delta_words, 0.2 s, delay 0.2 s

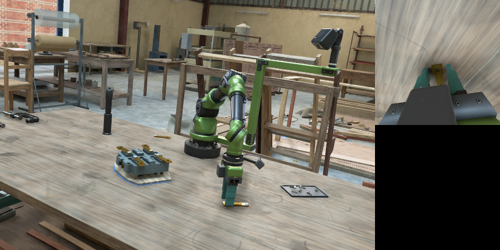R 186 511 1152, 0 100 -1, -12 1 99, 40. Camera 532, 2 23 97, 99 -10 0

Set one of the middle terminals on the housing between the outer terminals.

R left 1 down 9 near 1 tipaway 0
